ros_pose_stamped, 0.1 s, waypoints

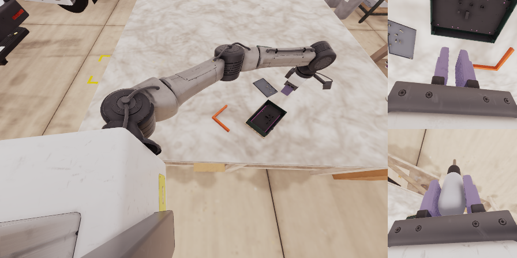R 502 -303 1216, 10 -20 -98, -88 -47 1, 34. L 665 431 971, 0 -2 -100, -82 -57 1, 15. Base. Camera 167 60 1455, 5 42 -91, 99 -12 0
right_pose: {position: {x: 0.5017, y: -0.3032, z: 1.2156}, orientation: {x: 0.852, y: -0.511, z: 0.093, w: 0.059}}
right_gripper: {position: 0.0344}
left_pose: {position: {x: 0.6645, y: 0.4310, z: 0.9711}, orientation: {x: 0.886, y: -0.463, z: 0.003, w: 0.007}}
left_gripper: {position: 0.0148}
base: {forward: 0.0000, left: 0.0000, turn_left: 0.000}

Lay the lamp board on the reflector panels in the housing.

right_pose: {position: {x: 0.5022, y: -0.3022, z: 1.2167}, orientation: {x: 0.852, y: -0.511, z: 0.093, w: 0.059}}
right_gripper: {position: 0.0135}
left_pose: {position: {x: 0.6653, y: 0.4317, z: 0.9712}, orientation: {x: 0.887, y: -0.462, z: 0.001, w: 0.010}}
base: {forward: 0.0031, left: 0.0189, turn_left: -0.012}
